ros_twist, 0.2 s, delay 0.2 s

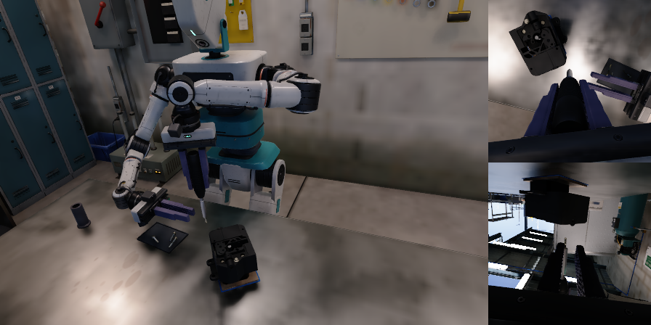R 485 73 126, 0 100 -3, -100 1 6, 18. L 493 141 256, 0 0 -100, 42 -91 0, 33. Base. Camera 1073 581 703, -78 -40 -48, -41 91 -9

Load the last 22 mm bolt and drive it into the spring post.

right_twist: {linear: {x: 0.001, y: -0.054, z: 0.013}, angular: {x: -0.47, y: 0.97, z: -0.17}}
right_gripper: {position: 0.018}
left_twist: {linear: {x: 0.067, y: 0.186, z: -0.032}, angular: {x: 0.04, y: -0.01, z: 0.00}}
left_gripper: {position: 0.000}
cmd_vel: {linear: {x: 0.000, y: 0.000}, angular: {z: 0.00}}
